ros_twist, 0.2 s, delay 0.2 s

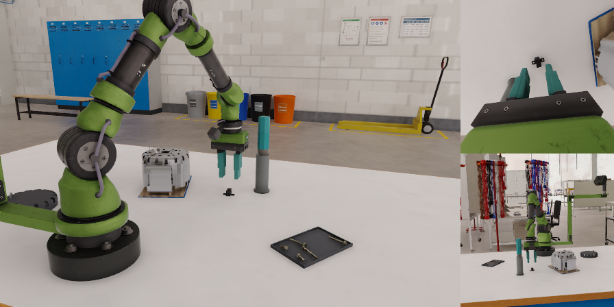R 398 -141 66, 1 0 -100, -3 100 0, 34. Camera -504 -452 383, 91 31 -26, 33 -94 1

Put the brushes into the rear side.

twist: {linear: {x: 0.001, y: -0.001, z: -0.007}, angular: {x: 0.00, y: 0.00, z: 0.12}}
gripper: {position: 0.034}
